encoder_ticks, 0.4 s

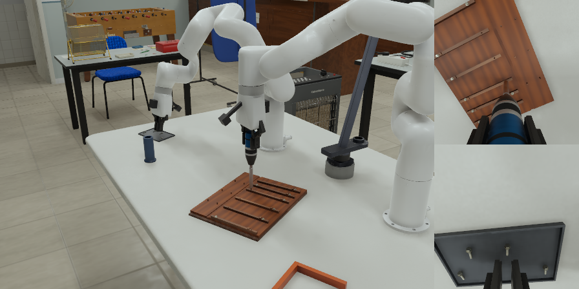R joints -12 29 -41 121 50 41 80, 409 -711 46, 23 5 -97, -21 98 0, 10. L joints 33 1 17 120 0 58 50, 359 -29 202, 0 -1 -100, 0 -100 1, 37. Camera 1018 978 688, -44 -81 -39, -88 48 -3
1913,2375,1587,3421,2616,2509,2963,10,2424,2057,2242,3419,2050,2712,2615,37

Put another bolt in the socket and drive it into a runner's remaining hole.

1913,2375,1587,3421,2616,2509,2964,10,2424,2060,2242,3422,2049,2706,2617,27
